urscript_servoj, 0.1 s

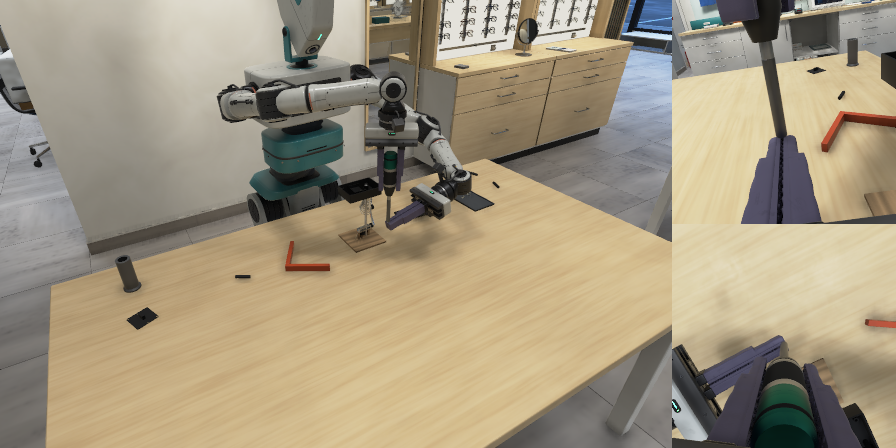R joints 104 4 -91 53 -79 98 89, 560 -30 264, 0 0 -100, -63 -77 0, 34. L joints 61 22 -68 51 -39 68 -95, 562 -20 139, -8 -96 -25, -100 9 0, 1. Torso joints 339. Base. Camera 1342 -708 784, -71 46 -53, 56 83 -3
servoj([1.8094, 0.0748, -1.5868, 0.9275, -1.3761, 1.7140, 1.5501]) # right
rq_move(187) # right
servoj([1.0567, 0.3841, -1.1881, 0.8834, -0.6811, 1.1795, -1.6531]) # left
rq_move(253) # left
set_torso([0.339])
set_base([0.000, 0.000, 0.0000])

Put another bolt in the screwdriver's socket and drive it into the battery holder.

servoj([1.8147, 0.0743, -1.5940, 0.9298, -1.3713, 1.7109, 1.7177]) # right
rq_move(254) # right
servoj([1.0559, 0.3849, -1.1869, 0.8847, -0.6797, 1.1803, -1.6550]) # left
rq_move(254) # left
